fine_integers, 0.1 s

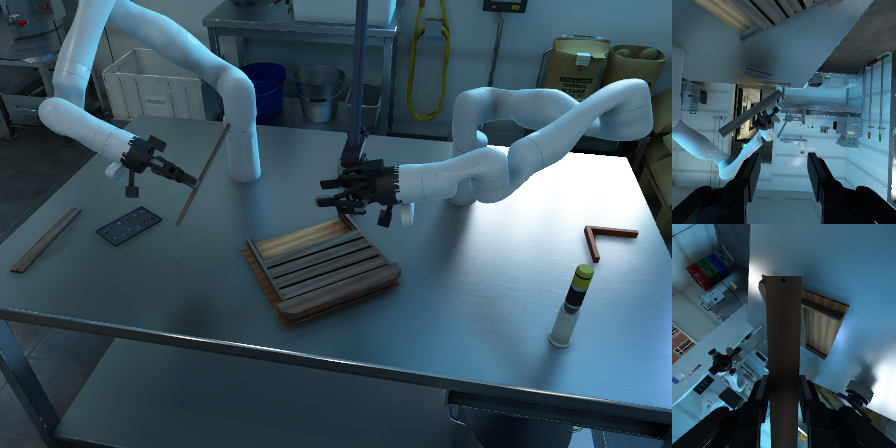R 450 -312 231, -1 90 -44, -70 -32 -64, 30. L 536 34 300, 2 -97 -23, 100 3 -6, 50. Camera 1415 219 914, -78 -15 -61, -19 98 0
45020,-31247,23074,-19099,7810,4960,3027,53603,3424,29973,13286,14385,-11210,5048

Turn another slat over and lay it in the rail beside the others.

47153,-28612,23856,-17896,8801,6087,2075,55338,3969,31930,12495,12905,-11859,5046
